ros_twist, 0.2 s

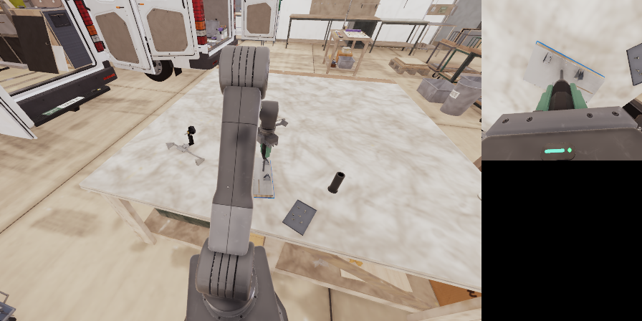R 573 -219 154, 0 -1 -100, -93 -37 1, 32. Base. Camera -86 -12 736, 73 -10 -68, -13 -99 0

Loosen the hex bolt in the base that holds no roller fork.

twist: {linear: {x: 0.000, y: 0.000, z: 0.000}, angular: {x: 0.00, y: 0.00, z: 0.00}}
gripper: {position: 0.000}
cmd_vel: {linear: {x: 0.000, y: 0.000}, angular: {z: 0.00}}
